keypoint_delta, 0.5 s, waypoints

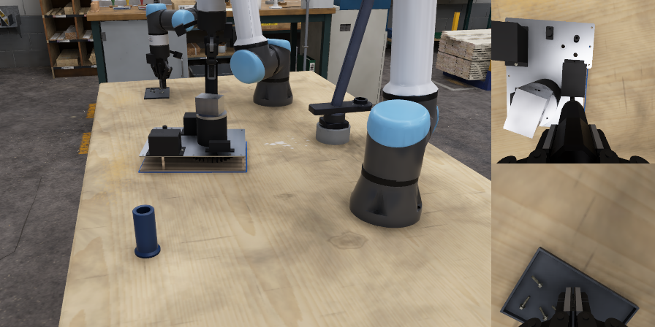R -331 468 1809, 2 100 -3, 66 -3 -75, 2. L -92 280 1236, -3 100 1, -6 -1 100, 34. Camera 510, 0 41 91, 100 0 0

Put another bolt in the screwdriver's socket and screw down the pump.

R501497439548487427550478448 L501424509504500492498500512
